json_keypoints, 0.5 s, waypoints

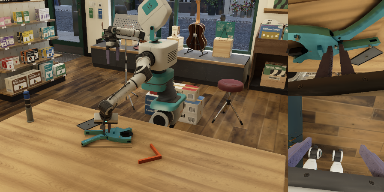R 485 -64 262, 0 0 -100, -1 -100 0, 128. L 71 658 58, 33 -46 -83, 86 51 5, 16. Base. Camera -784 1863 868, 42 -83 -37, -89 -46 1
{"right": {"points": [485.3, -64.1, 381.7, 485.7, 10.2, 261.9, 484.7, -137.8, 261.6]}, "left": {"points": [31.7, 713.8, 156.8, 86.5, 667.7, 58.8, 55.3, 649.2, 56.8]}, "base": [0.0, 0.0, 0.000]}

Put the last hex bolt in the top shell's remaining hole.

{"right": {"points": [485.3, -64.3, 381.7, 486.7, 10.1, 262.0, 483.7, -137.8, 261.4]}, "left": {"points": [32.8, 714.7, 173.1, 86.9, 667.2, 75.3, 55.7, 648.7, 73.8]}, "base": [0.5, 0.0, 0.000]}
